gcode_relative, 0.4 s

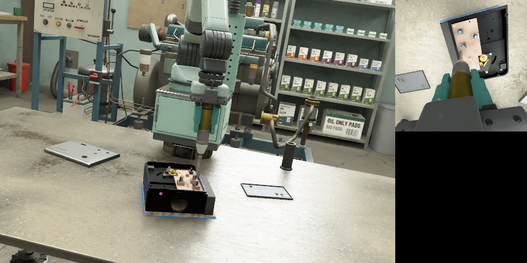R 442 117 219, 0 0 -100, 30 -95 0, 34. Camera 1536 284 501, -95 -16 -26, -20 97 14

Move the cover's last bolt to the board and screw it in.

G91 G1 X0.4 Y0.6 Z5.3 A0.0 B0.0 C0.0 S0.6
